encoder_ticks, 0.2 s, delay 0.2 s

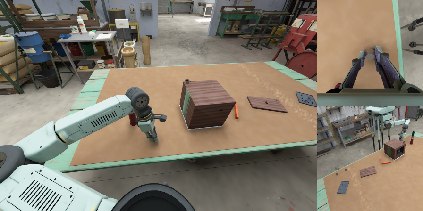R joints -71 92 84 132 76 84 41, 569 -22 40, -5 -23 -97, -98 21 0, 25. Torso joints 580. Base. Head -6 43. Camera 238 -9 555, 73 -8 -68, -11 -99 0
1238,3093,2999,3546,2907,2999,2519,25,580,0,0,2048,1979,2536

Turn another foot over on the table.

1152,2980,2999,3495,2827,2979,2660,0,580,0,0,2048,1979,2536
